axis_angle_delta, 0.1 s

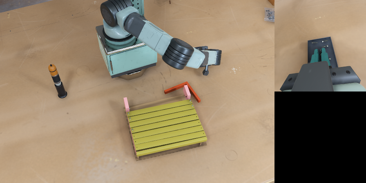R 72 381 21, -76 11 -64, 15 99 -1, 12. Camera 1105 -281 1219, -60 17 -78, 33 94 -5

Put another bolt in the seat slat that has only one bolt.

gripper: 0.9
